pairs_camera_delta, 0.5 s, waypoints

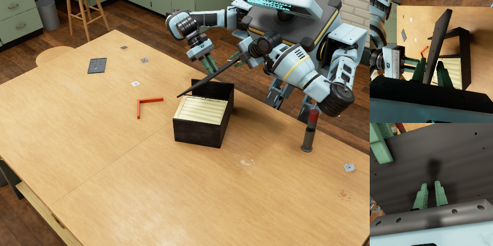R 117 -221 1606, 53 84 12, -69 51 -52, 17. L 208 -255 1571, -48 18 86, 53 84 12, 26. Base. Camera 1210, -6 -74 -67

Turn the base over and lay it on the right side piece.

R: position x=+0 y=-1 z=-1 rotation rx=+0.0 ry=+0.4 rz=+0.0 grip=-17 | L: position x=+25 y=-9 z=-43 rotation rx=-0.3 ry=+0.0 rz=+0.0 | base forward=+0 left=+0 turn_left=+0.0
